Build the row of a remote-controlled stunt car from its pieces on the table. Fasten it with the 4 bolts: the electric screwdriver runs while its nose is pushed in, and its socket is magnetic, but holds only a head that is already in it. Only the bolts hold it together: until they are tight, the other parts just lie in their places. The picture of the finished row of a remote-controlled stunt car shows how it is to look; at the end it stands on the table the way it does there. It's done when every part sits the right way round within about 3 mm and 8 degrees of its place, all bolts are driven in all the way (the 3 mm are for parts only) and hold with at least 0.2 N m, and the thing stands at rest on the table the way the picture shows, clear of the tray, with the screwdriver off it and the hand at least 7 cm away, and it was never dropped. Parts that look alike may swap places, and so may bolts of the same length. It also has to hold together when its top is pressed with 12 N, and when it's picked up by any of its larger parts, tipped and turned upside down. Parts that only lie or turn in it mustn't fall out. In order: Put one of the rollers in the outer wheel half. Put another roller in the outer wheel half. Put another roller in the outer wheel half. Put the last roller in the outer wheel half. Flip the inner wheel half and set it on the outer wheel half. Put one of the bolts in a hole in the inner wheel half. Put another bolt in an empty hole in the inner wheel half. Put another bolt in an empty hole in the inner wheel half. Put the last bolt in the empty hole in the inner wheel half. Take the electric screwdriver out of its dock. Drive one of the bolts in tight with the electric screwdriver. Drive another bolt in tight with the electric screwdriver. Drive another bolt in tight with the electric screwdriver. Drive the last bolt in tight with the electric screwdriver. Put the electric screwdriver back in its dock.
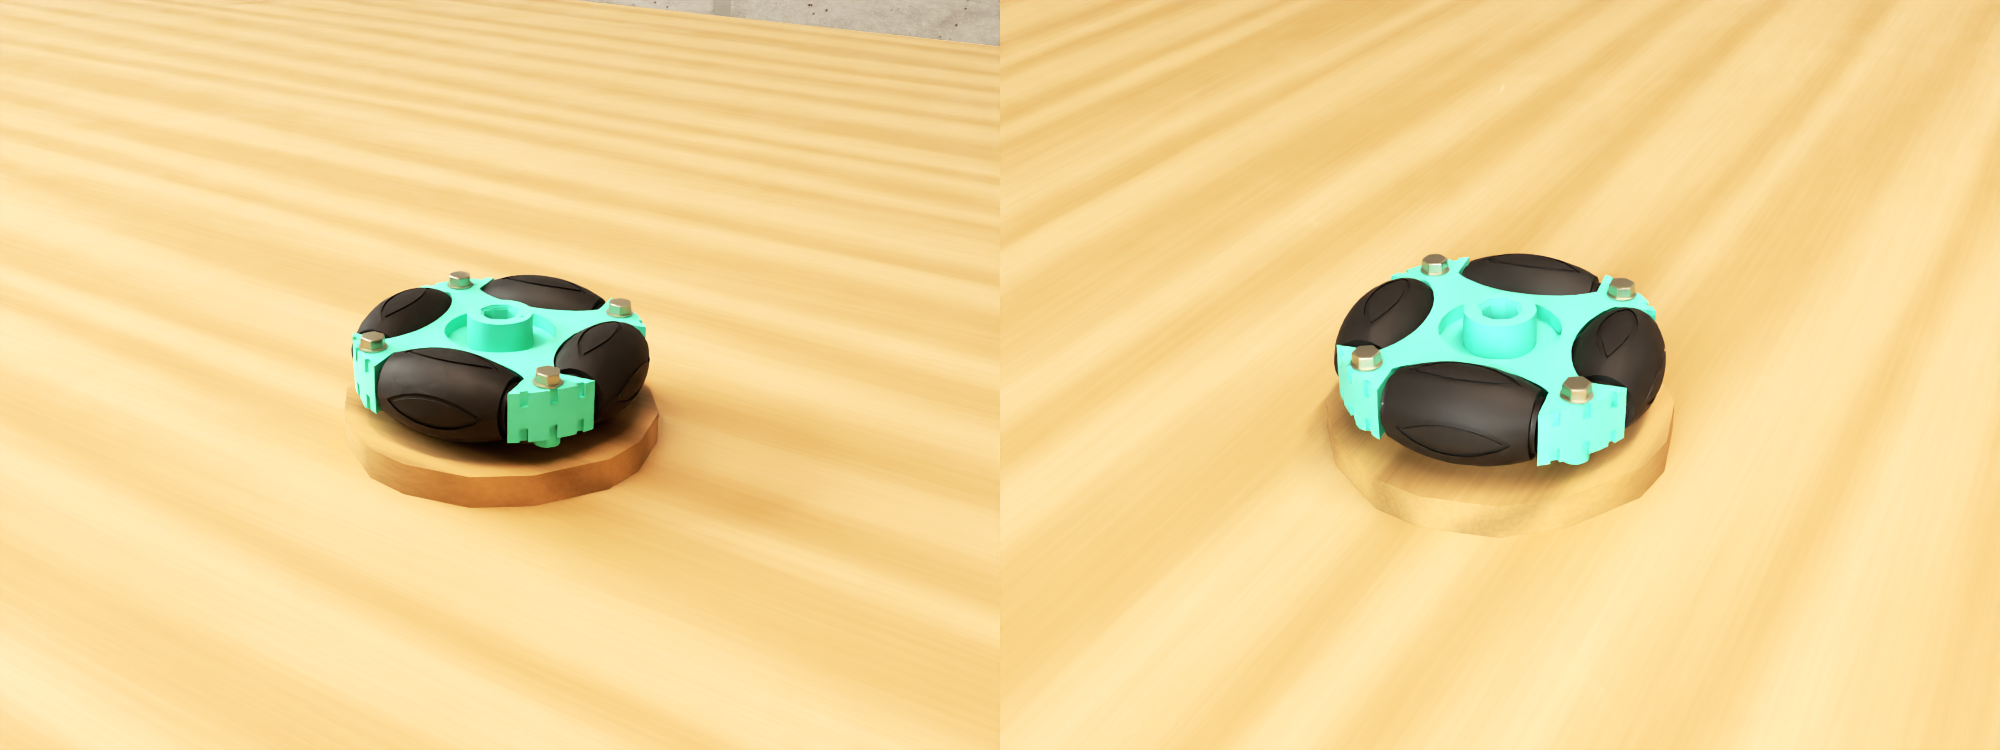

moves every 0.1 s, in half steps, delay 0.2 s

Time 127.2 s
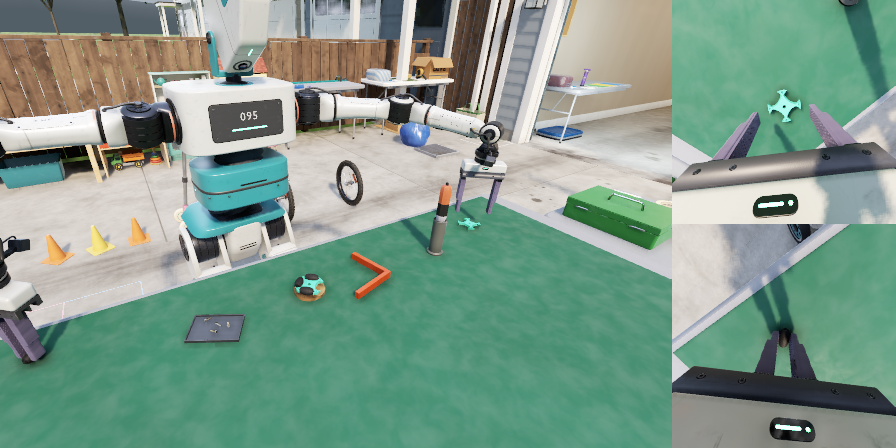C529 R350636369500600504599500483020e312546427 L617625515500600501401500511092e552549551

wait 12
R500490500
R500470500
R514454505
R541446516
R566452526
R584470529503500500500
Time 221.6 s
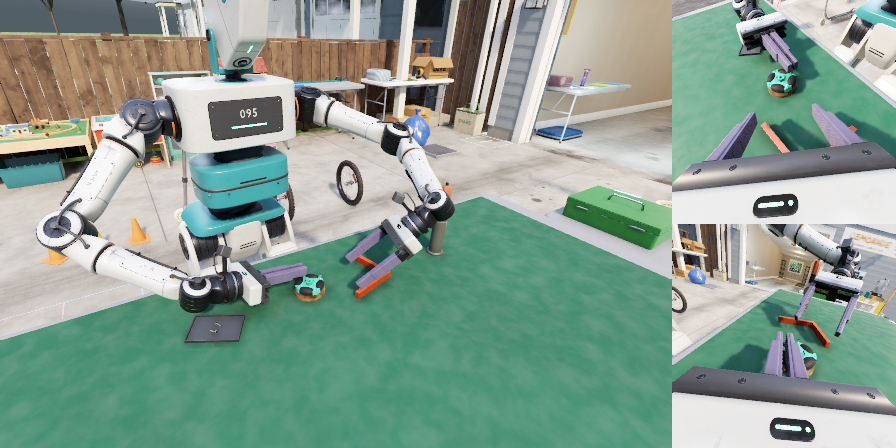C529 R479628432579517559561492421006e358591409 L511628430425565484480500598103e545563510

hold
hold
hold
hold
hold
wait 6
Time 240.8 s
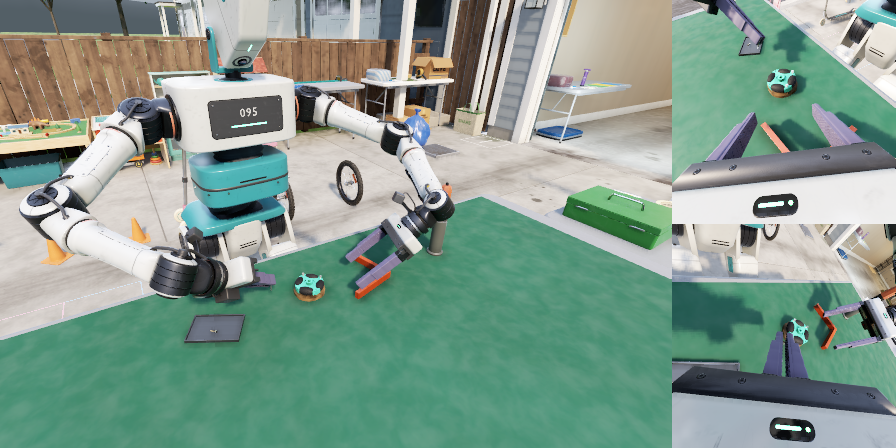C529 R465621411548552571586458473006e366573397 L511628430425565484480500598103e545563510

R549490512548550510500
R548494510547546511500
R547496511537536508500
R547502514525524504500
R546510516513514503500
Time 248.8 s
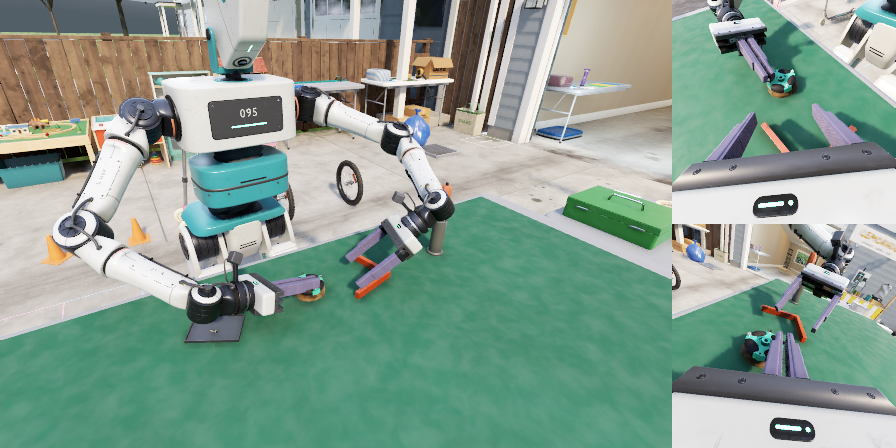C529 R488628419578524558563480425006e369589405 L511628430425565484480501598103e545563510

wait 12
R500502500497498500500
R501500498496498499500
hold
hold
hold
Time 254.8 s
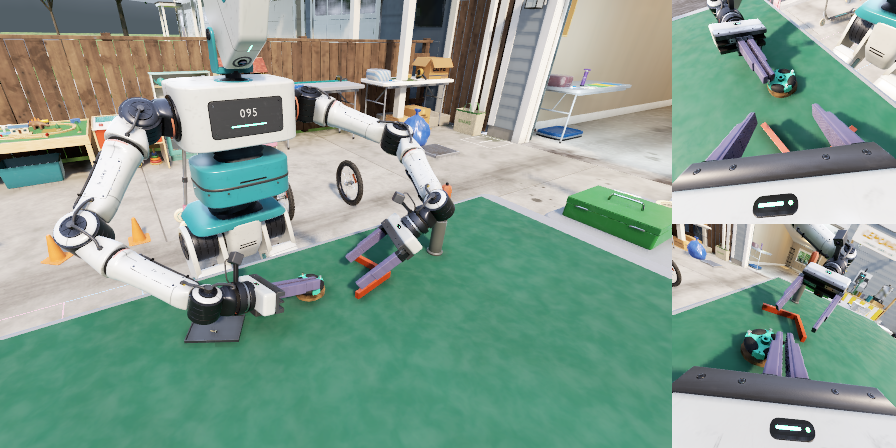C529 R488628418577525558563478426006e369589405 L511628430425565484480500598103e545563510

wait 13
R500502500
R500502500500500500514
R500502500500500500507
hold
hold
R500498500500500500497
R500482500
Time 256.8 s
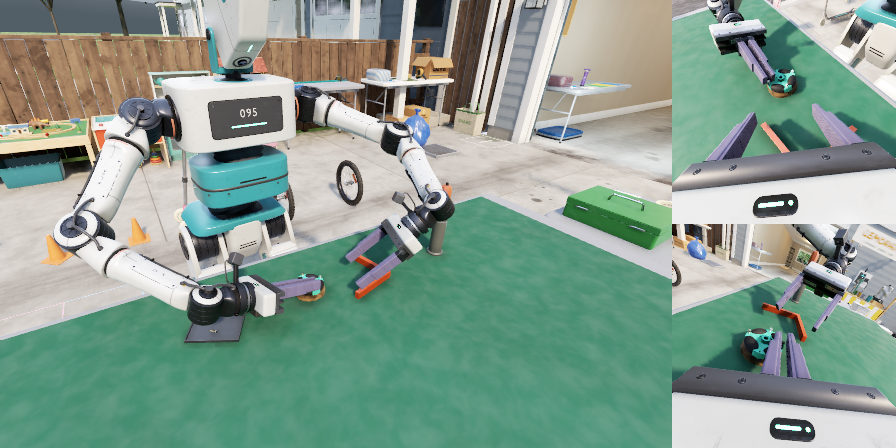C529 R488629418577525558563478426020e370589405 L511628430425565484480500598103e545563510

R498464499500498503500
R485462493502494517500
R469472488506490532497
R455484483506488548500
R446496478503490561500
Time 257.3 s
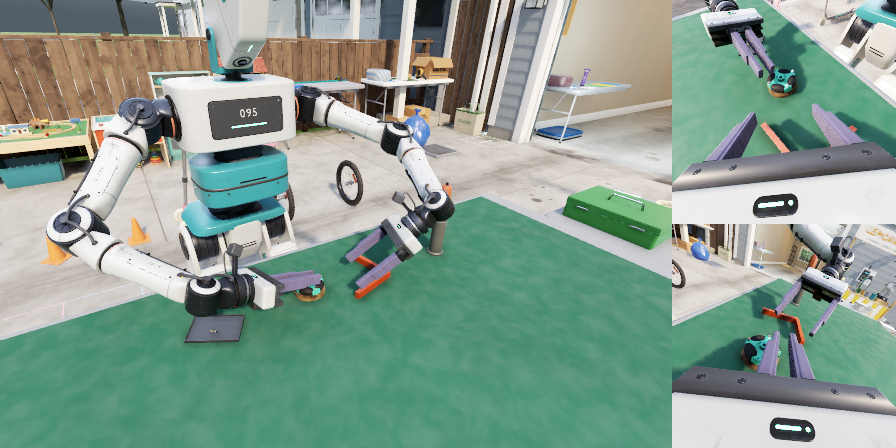C529 R486622417573531561567485427017e368581400 L511628430425565484480500598103e545563510

R444504472499498567500e520420468
R445508470495506569497
R446510468490514565500
R446512468484520563500
R444512467479528560500
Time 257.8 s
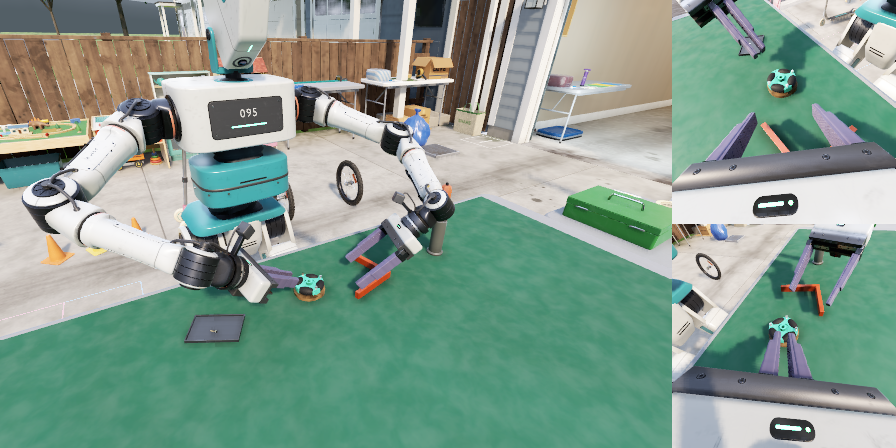C529 R471622410544565562564525428013e373561393 L511628430425565484480500598103e545563510

R447508467476534554500
R449510465470540548500
R447512464467544543500
R447512464466548537500e493452499
R449510465464550530500
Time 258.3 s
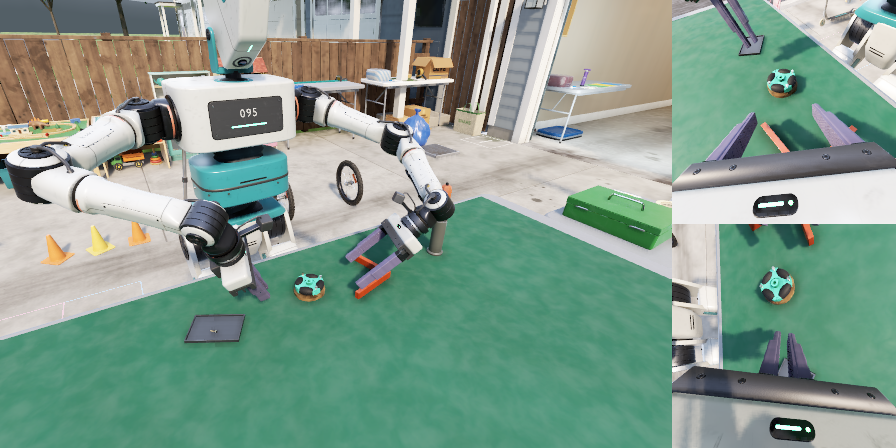C529 R458624402520591537527531409013e373549391 L511628430425565484480500598103e545563510

R450510464463550522500
R449512461465548516500
R453512466473536509500
R458514473481522505500
R472522484490512503500
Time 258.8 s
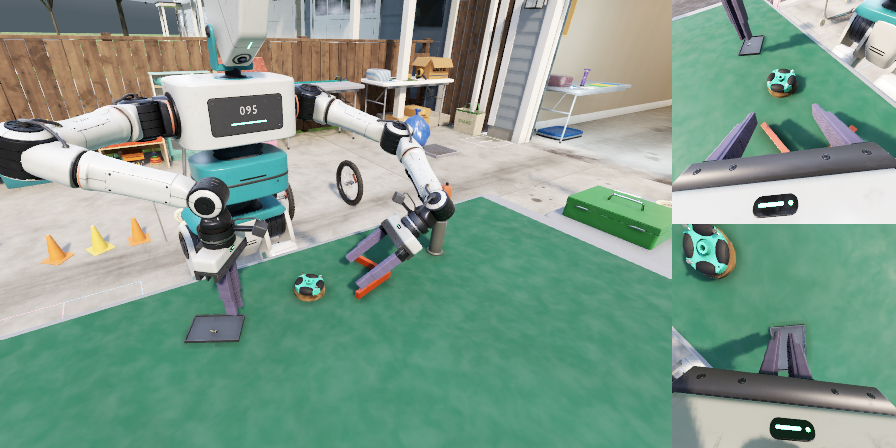C529 R442628391502600496474497404013e368539391 L511628430425565484480500598103e544562509

R488526493
R496518499
R500506500
hold
hold
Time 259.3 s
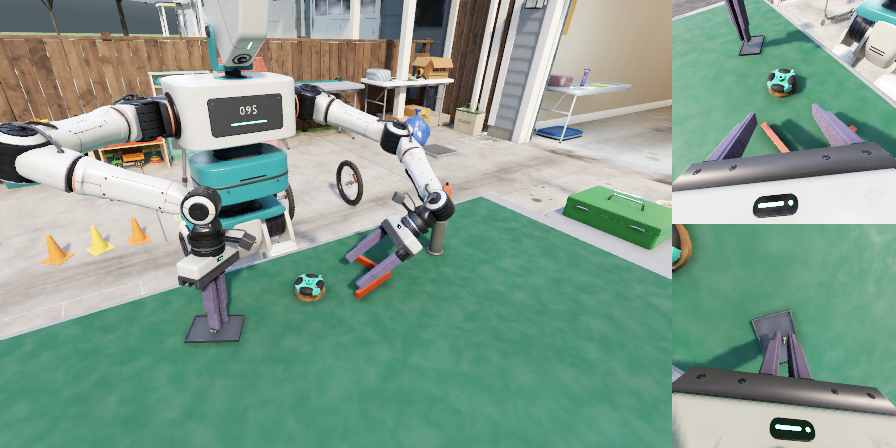C529 R437632388500599490466490406013e366541392 L511628430425565484480500598103e544562510

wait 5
R500504500
R498514496
R498522493
R499522494
R500518497
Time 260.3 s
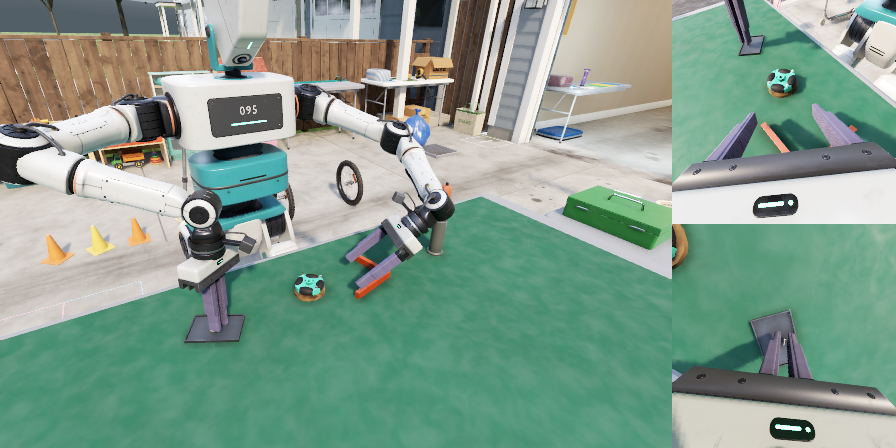C529 R437635387500599490466490406013e367542392 L511628430425565484480500598103e544562510

R500512497
R500510497
hold
hold
R500504500500500500497
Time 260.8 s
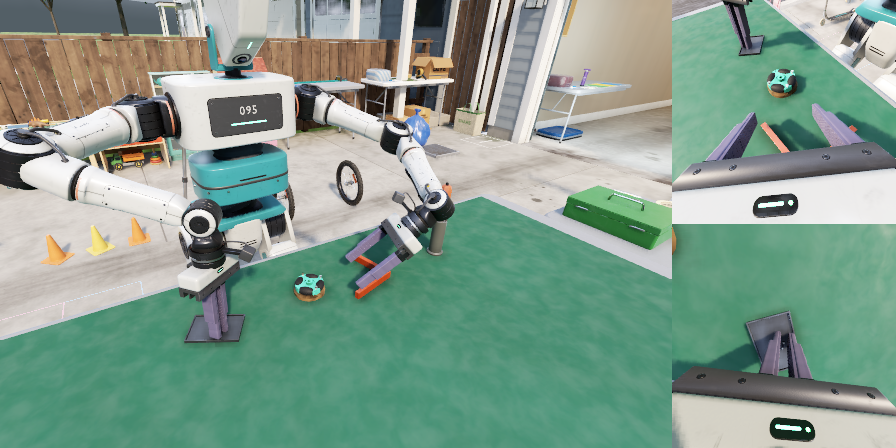C529 R437638387500599490466490406013e367544391 L511628430425565484480501598103e544562510

hold
hold
R500504500500500500497
hold
hold
hold
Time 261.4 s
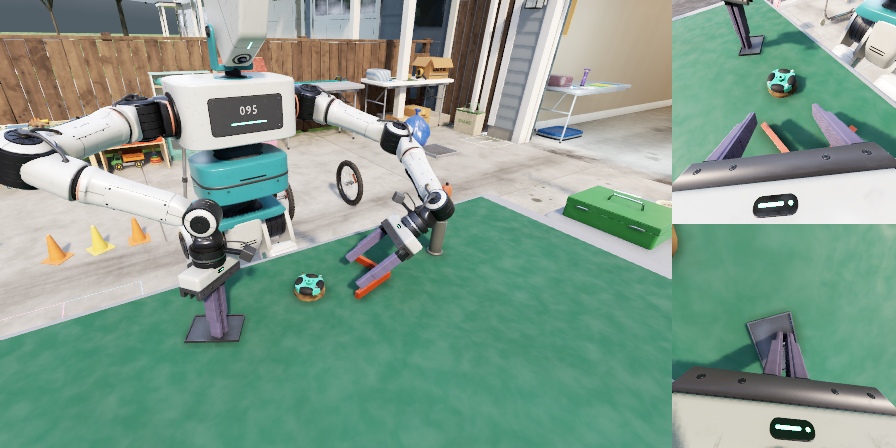C529 R437638387500599490466491406006e367544391 L511628430425565484480501598103e544562510

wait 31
R500500497
R500488497
R500470497503498500500
R507462508513488500500
R512462517522476497500
R522468527535466491500
R527474534545460487500
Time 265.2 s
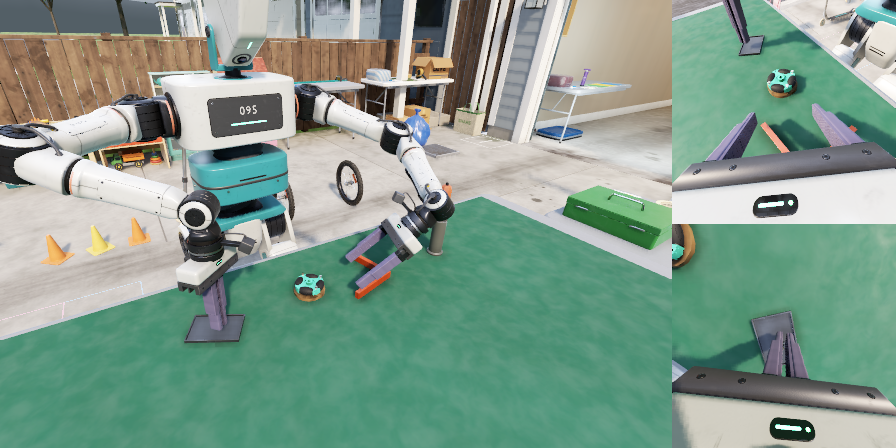C529 R438632388501600497473497404006e366542392 L511628430425565484480500598103e544562509

R533480539547458478500
R537482541546458470500
R537484541542460462500
R541484539540466455500
R542486537535472449500
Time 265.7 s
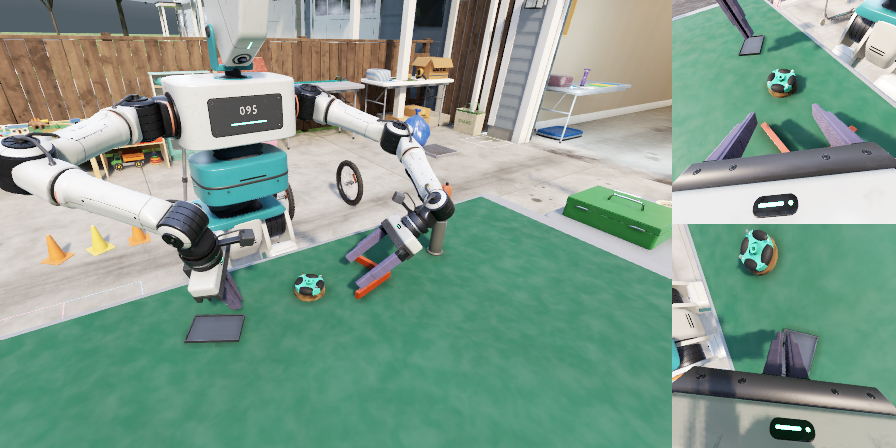C529 R446625397514591540514538408006e367546392 L511628430425565484480500598103e544562510

R541486535530476445500
R541486532525484438500
R541486532520492435500e478550516
R541486529513500434500
R545486527507508432500
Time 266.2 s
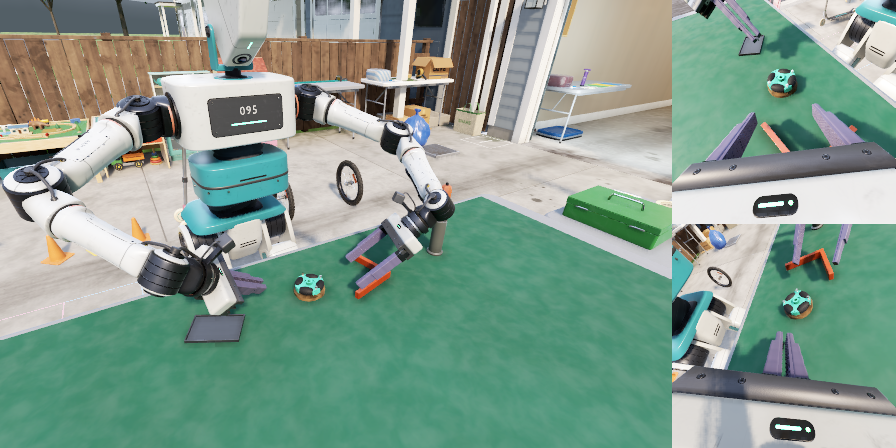C529 R459621408545556570558541430006e364563394 L511628430425565484480500598103e544562510

R544488524502516436500
R540490521497520442500
R537496521495518458500
R536502523494514475500
R535510527497506488500
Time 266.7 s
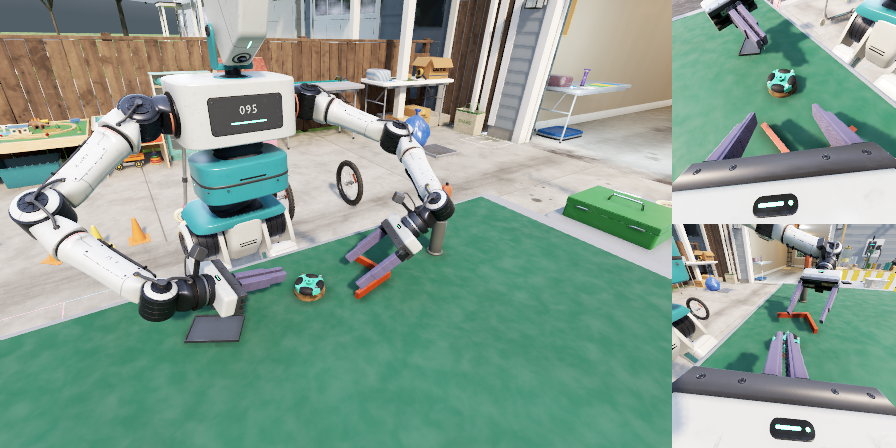C529 R469618414574523563563509423006e357575401 L511628430425565484480500598103e544562509

R531520529
R521526519
R511528509
R503524502500502500500
R499518502
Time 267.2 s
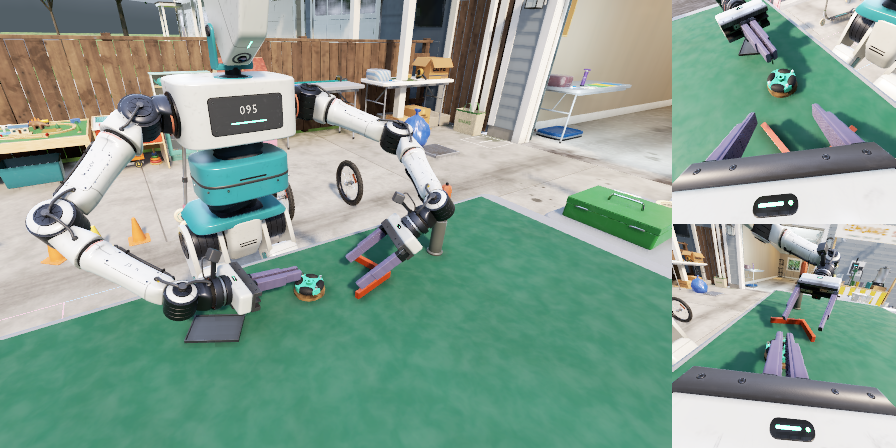C529 R477624420578518559560502420006e360583405 L511628430425565484480500598103e544562509

R498510499
hold
hold
hold
hold
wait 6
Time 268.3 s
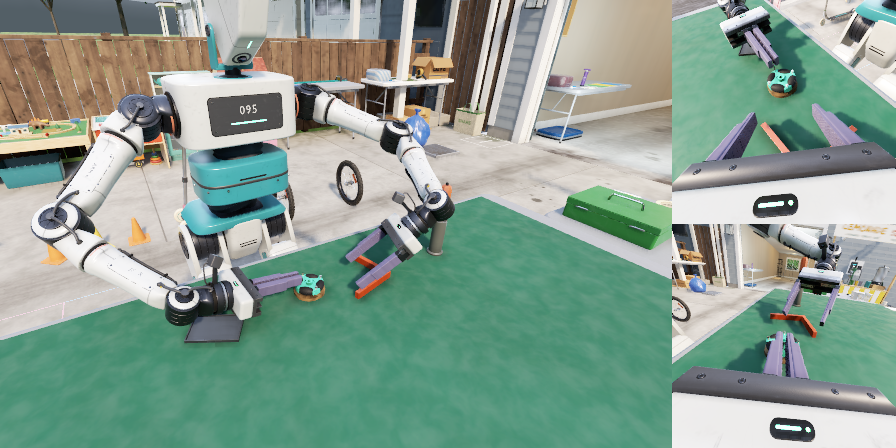C529 R477626420579518559560502420006e360585405 L511628430425565484480500598103e544562509

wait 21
R500500500502500501500
R502500501502500504500
R502500501505502506500
R500500500507502508500
R500502500505502506500
R500504500
R499506502
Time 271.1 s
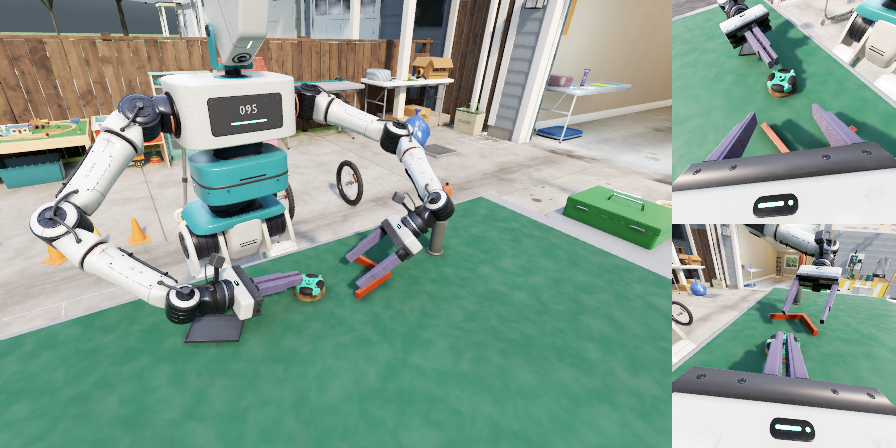C529 R478626420579519559558508419006e360584405 L511628430425565484480500598103e544562509

hold
R500502500
R501502498
R500502500
R500502500
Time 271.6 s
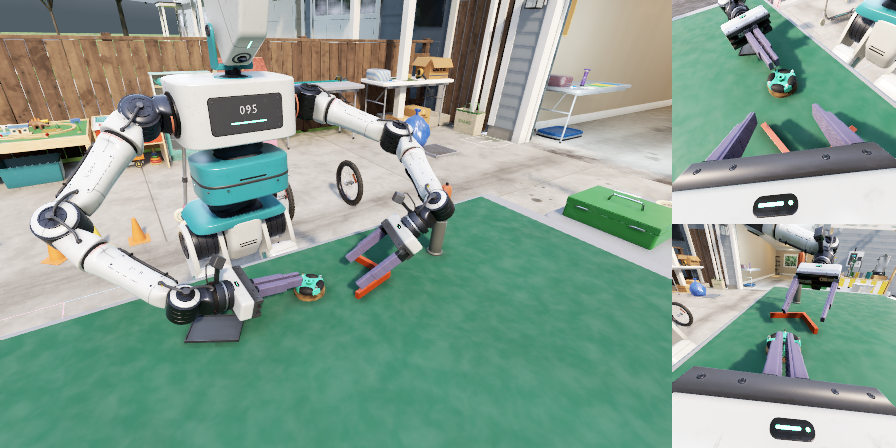C529 R478627420579520558558509419006e360584405 L511628430425565484480500598103e544562509

R500502500
R500502500
R499504502
hold
R500502500
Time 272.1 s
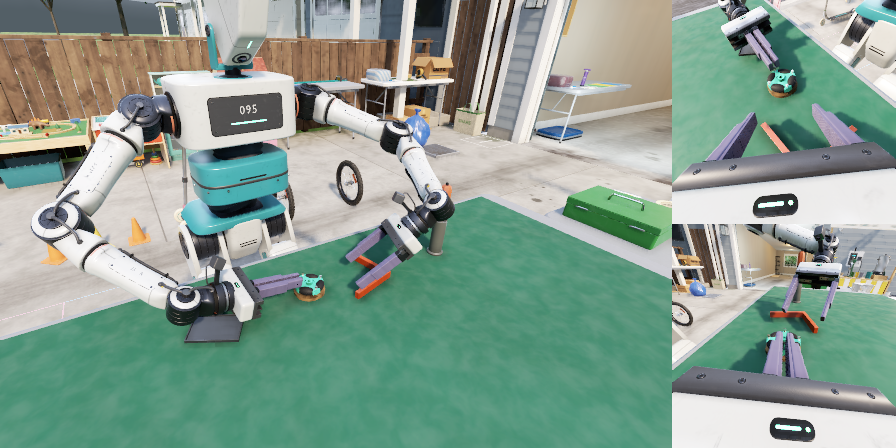C529 R477628420579520558558509419006e360584405 L511628430425565484480500598103e544562509

hold
hold
hold
hold
hold
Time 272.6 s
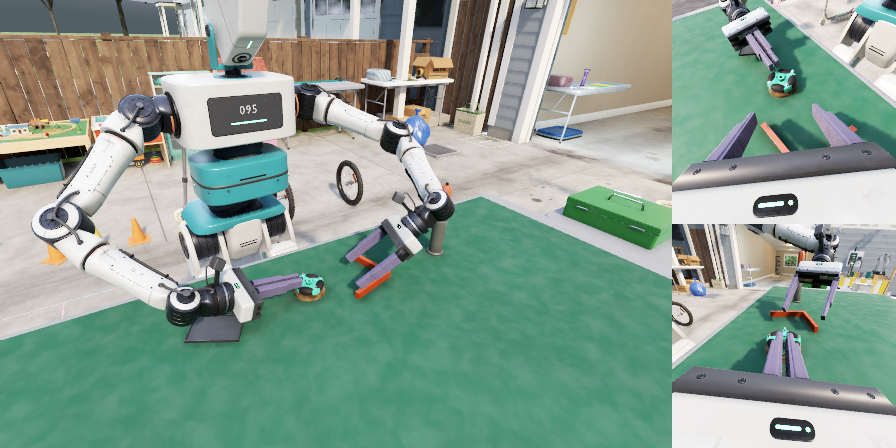C529 R477628420579520558558509419006e360584405 L511628430425565484480500598103e544562509

hold
hold
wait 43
R500502500e504496495
R502506501500500500507
hold
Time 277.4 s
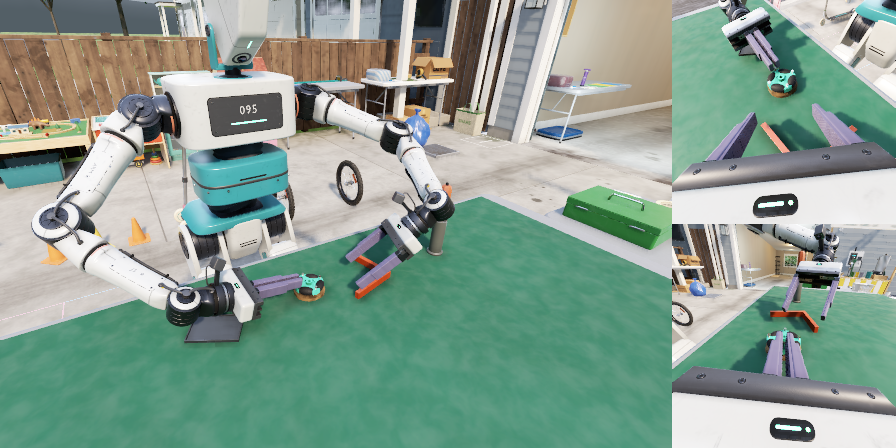C529 R477628420579520559558509419006e360584405 L511628430425565484480500598103e544562509

hold
hold
L500500500500502500503
R500494500 L511496509501502498500
R500486500500500500531 L527488521501500496483
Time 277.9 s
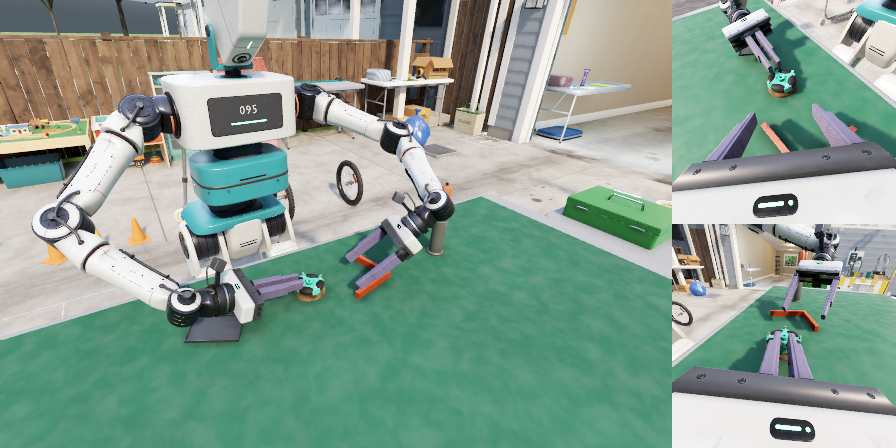C529 R478629421579520558558509419013e361584405 L511628430425565484480500598103e544562509

R500476500 L551480539505498484500
R500472500500500500540 L572474554514498465463
R498470499496500505540 L585472560518496453500
R497472498491498508539 L591470563520492448460
R501492498486498512500 L593470567520488448474
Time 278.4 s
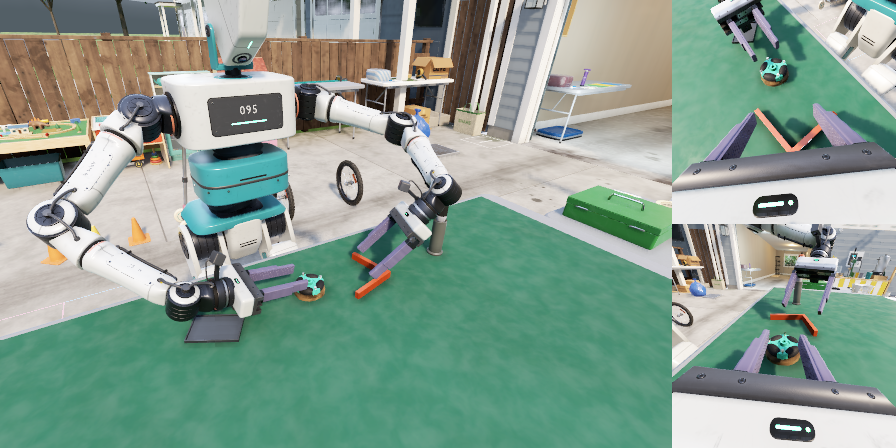C529 R478624421579520558558509419065e359582404 L522624438435575488479498598101e548555516

R506524502485498513500 L593468567518484448492
R511540506485498513500 L592468564515480448500e505444552
R514540511485498513500 L593466562514478450500
R516534512486498512500 L591468563509482462500
R513528510486498512500 L587472560504490478500
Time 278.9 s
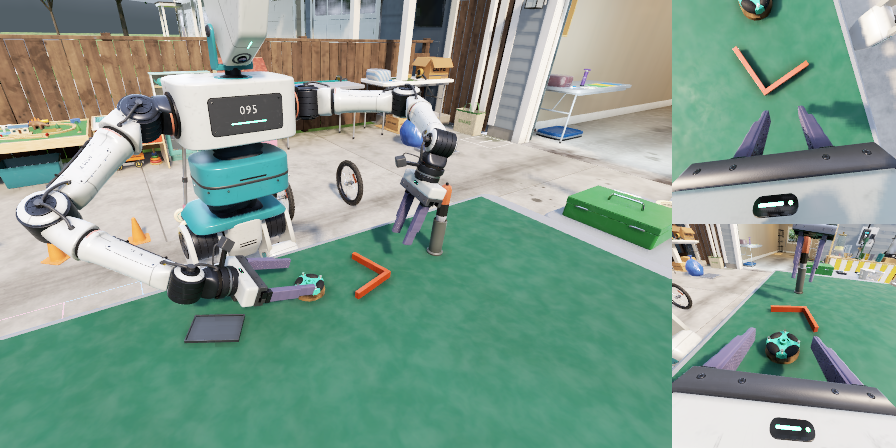C529 R479626421575535556559505419104e360576400 L547615455480598497464496593052e552538531

R511522509491500508500 L576482552503496490500
R513516510495500504500 L562490538
R511514506 L546496526
R509512505500500500500 L535498520
R508512506 L526498512
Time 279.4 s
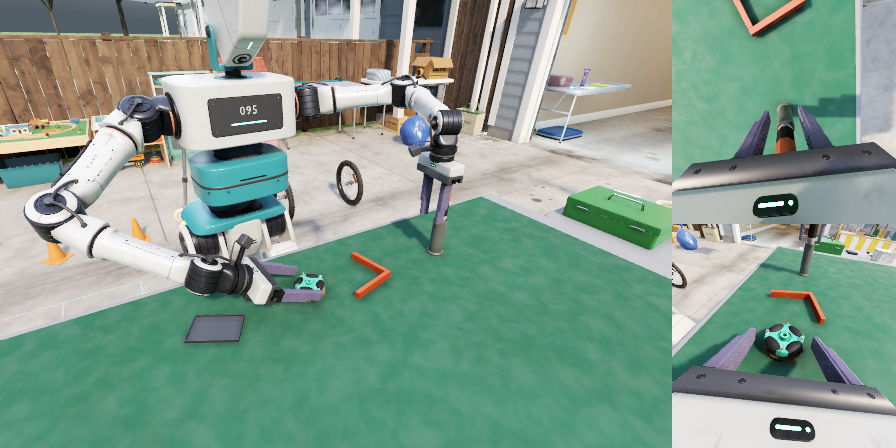C529 R482633424571547553559502420104e365575398 L569609470501600500455500589052e552534543

R508508503 L519498507
R506506502 L512500504
R505506504
R504506505
R502506504
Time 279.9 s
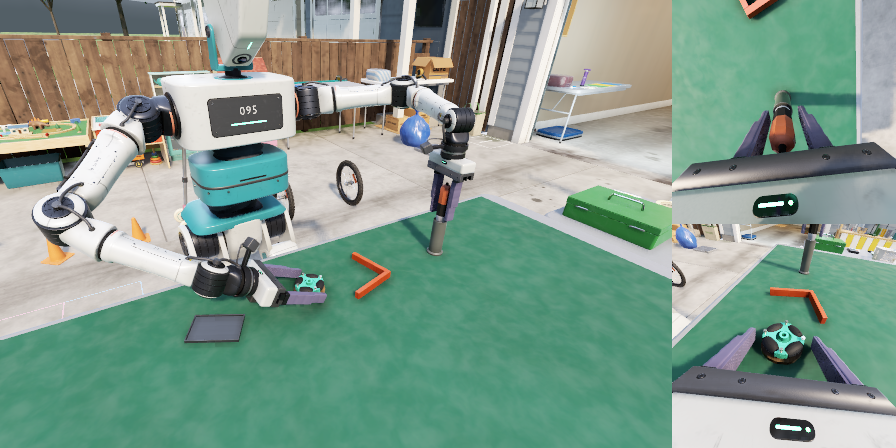C529 R485635425571547553559502420104e368577399 L576608474500600500455500589052e552535544

hold
hold
R500500500
hold
hold
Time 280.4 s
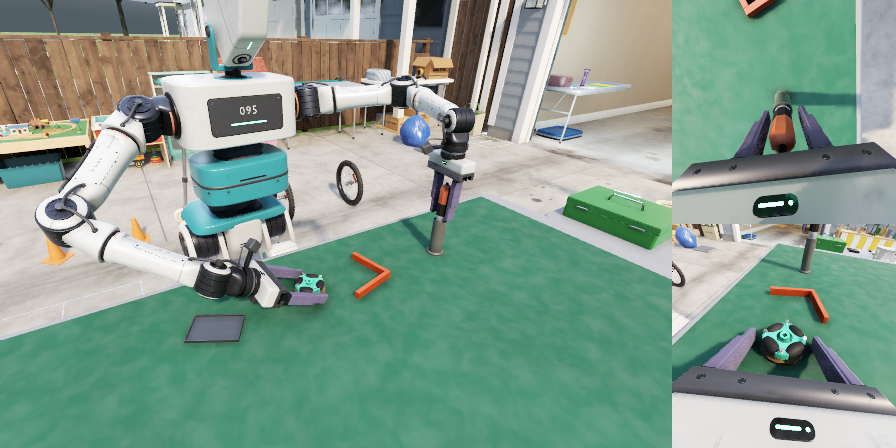C529 R485637426571547553559502419104e369577399 L576608474501600500455500589052e552535544

hold
hold
hold
hold
hold
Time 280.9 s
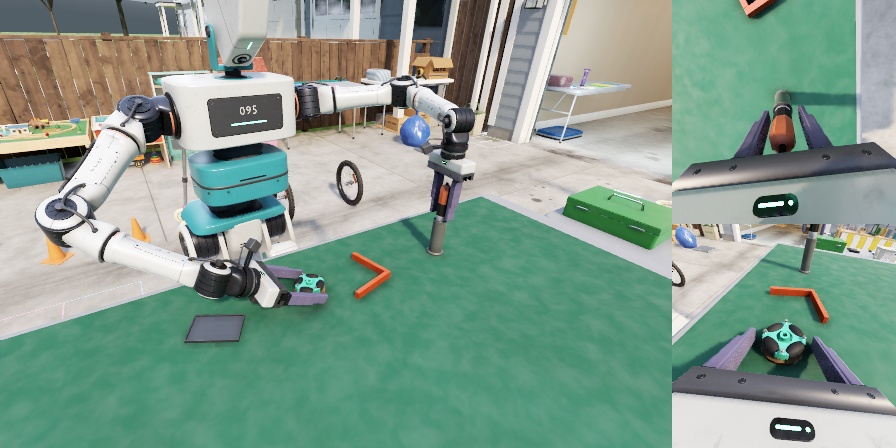C529 R485637426571547553559502420104e369577399 L576608473501600500455500589052e552535544

hold
hold
hold
hold
hold
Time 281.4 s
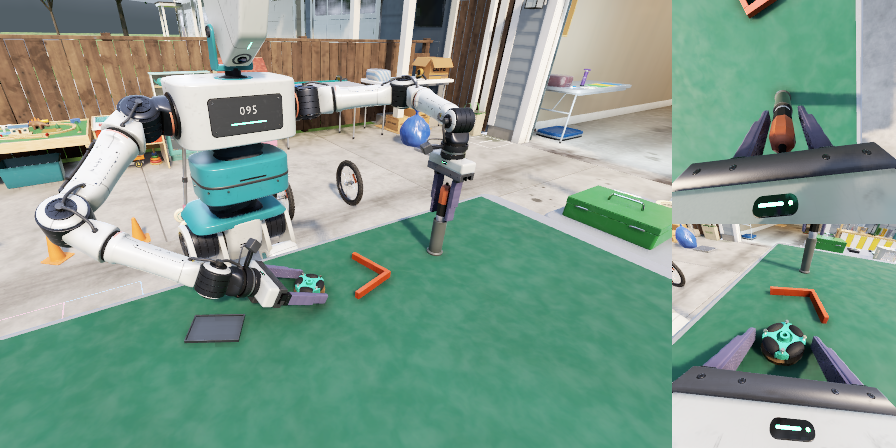C529 R485637426571547553559502420104e369577399 L576608473501600500455500589052e552535544

hold
hold
hold
hold
hold
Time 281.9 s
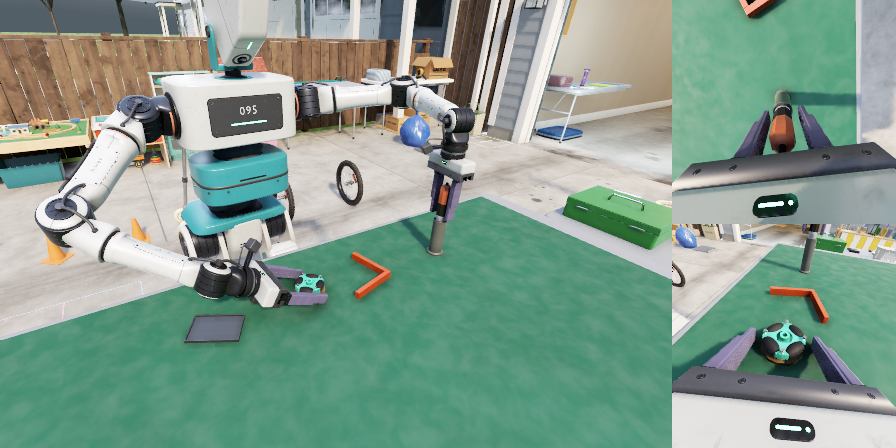C529 R485637426571547553559502420104e369577399 L576608473501600500455500589052e552535544

hold
hold
hold
hold
hold
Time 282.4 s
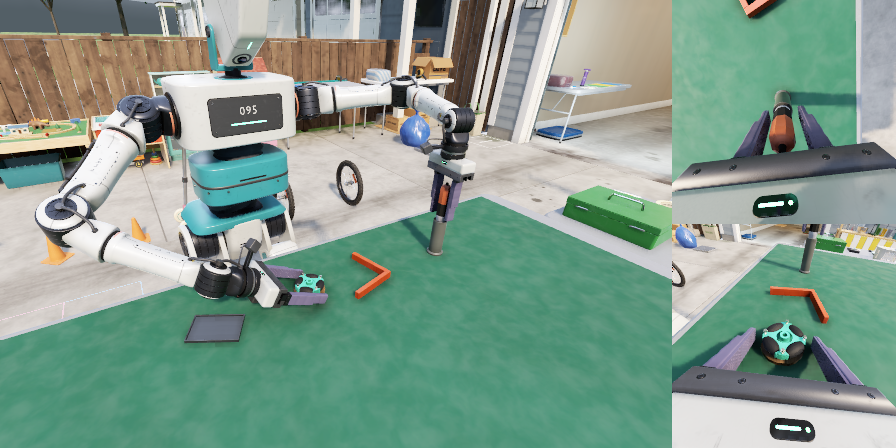C529 R485637426571547553559502420104e369577399 L576608473501600500455500589052e552535544

hold
hold
hold
hold
hold
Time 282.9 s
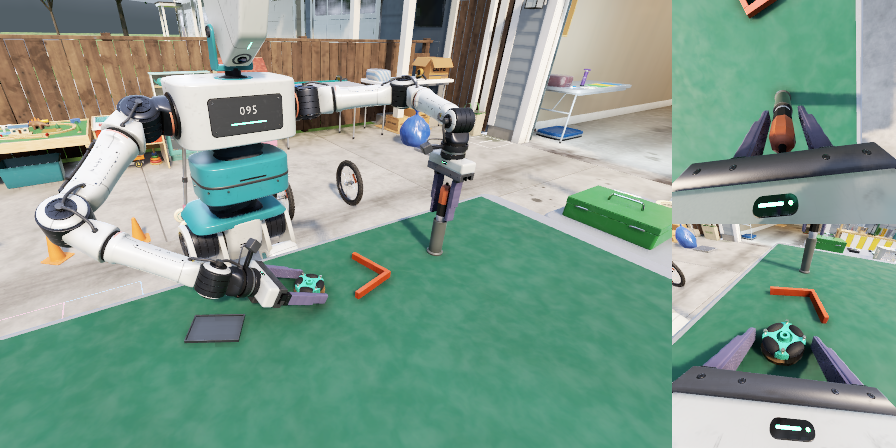C529 R485637426571547553559502420104e369577399 L576608473501600500455500589052e552535544

hold
hold
hold
hold
hold
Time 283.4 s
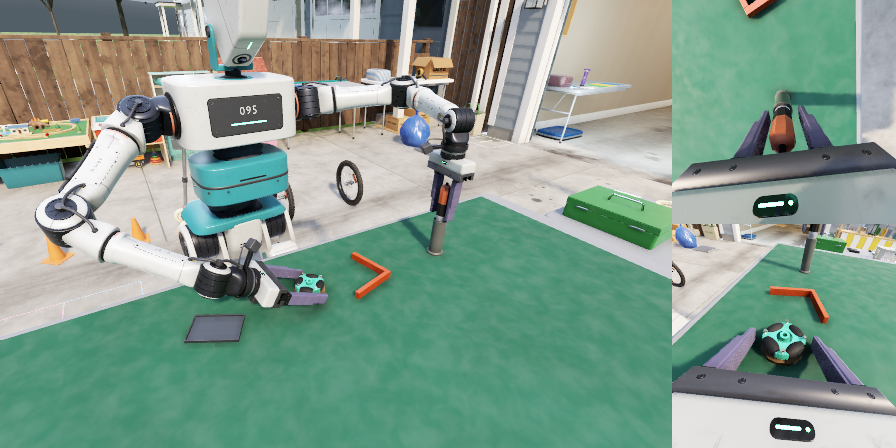C529 R485637426571547553559502420104e369577399 L576608473501600500455500589052e552535544

hold
hold
hold
hold
hold
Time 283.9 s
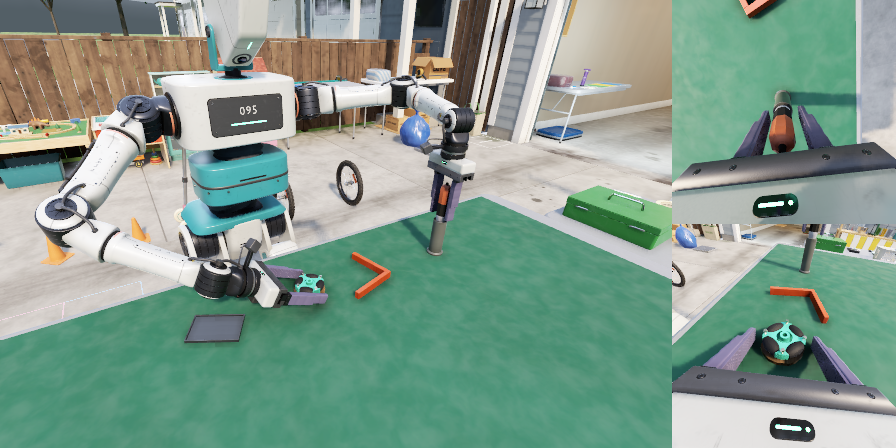C529 R485637426571547553559502420104e369577399 L576608473501600500455500589052e552535544

hold
L500500497
R500500500500500500460 L501502496500500500460
R500500500500500500460 L500502497500500500460
R500500500500500500460 L498502499500500500460
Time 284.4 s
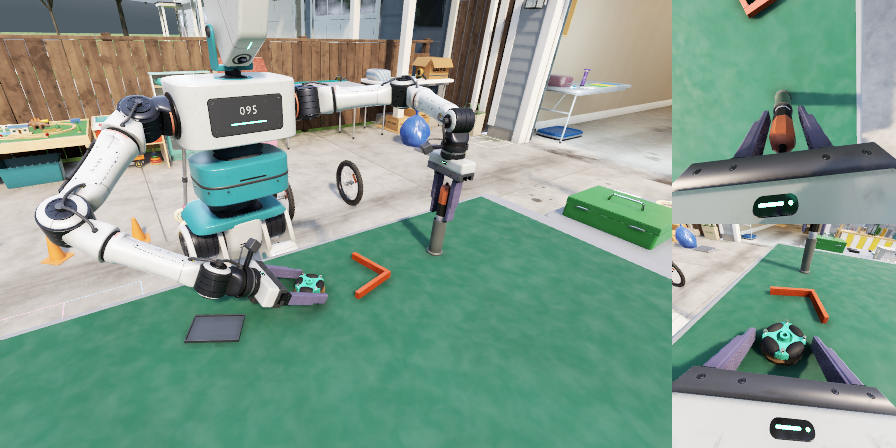C529 R485637426571547553559502420104e369577399 L576608473501600500455500589052e552535544

L500500500500500500460
R500500500500500500460 L500500500500500500490
R500500500500500500460 L500500500500500500490
R500500500500500500490 L500500500500500500490
R500500500500500500490
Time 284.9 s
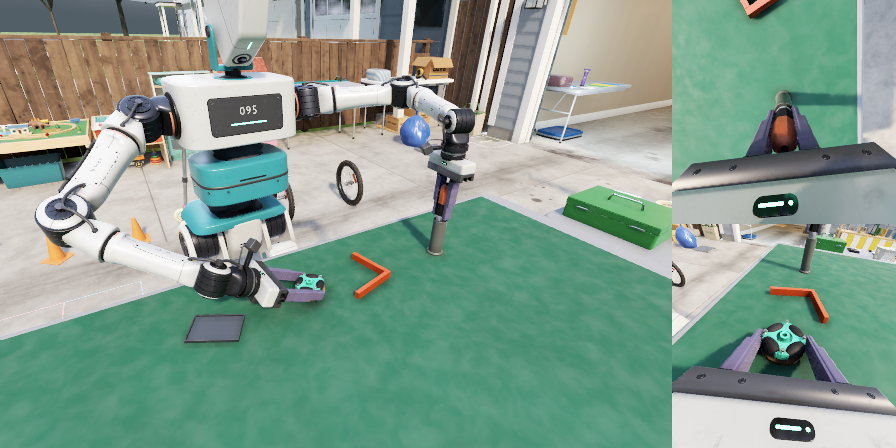C529 R485637426571547553559502419077e369577399 L576609473501600500455500589030e552535544

R500500500500500500490
hold
hold
hold
hold
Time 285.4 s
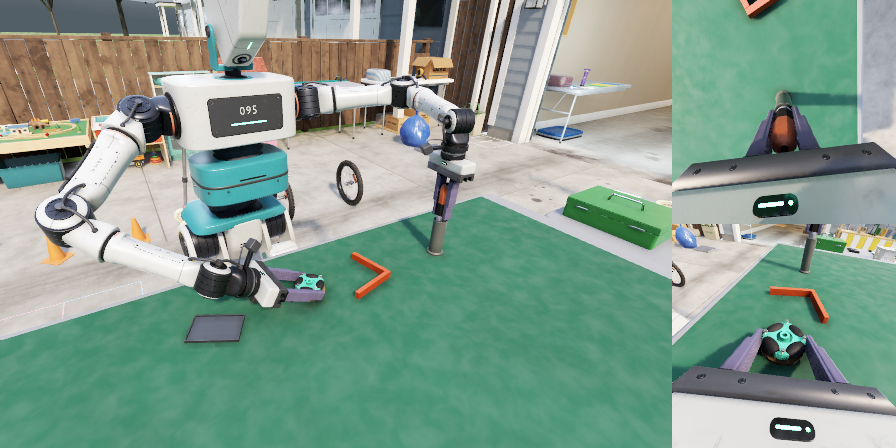C529 R485637426571547553559502420077e369577399 L576609473501600500455500589030e552535544

hold
hold
hold
hold
hold
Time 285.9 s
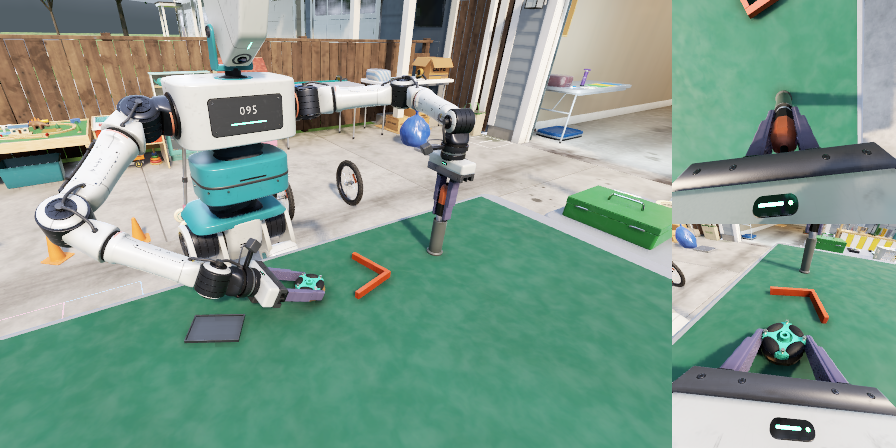C529 R485637426571547553559502420077e369577399 L576609473501600500455500589030e552535544

hold
hold
hold
hold
hold
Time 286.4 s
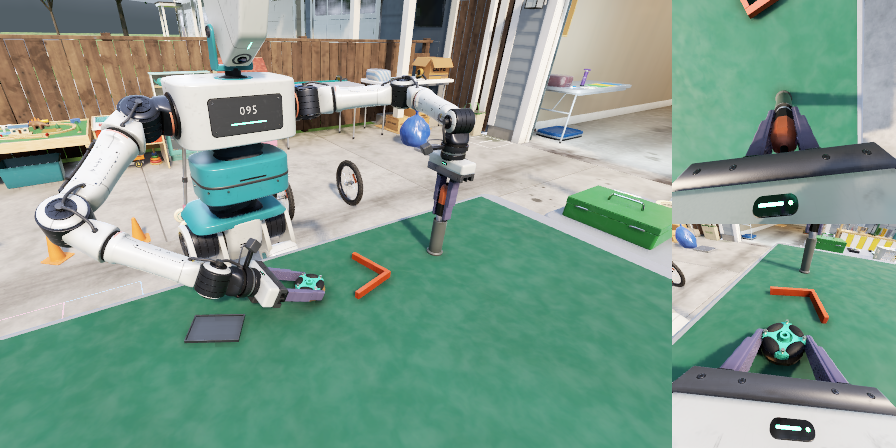C529 R485637426571547553559502420077e369577399 L576609473501600500455500589030e552535544

hold
hold
hold
hold
hold
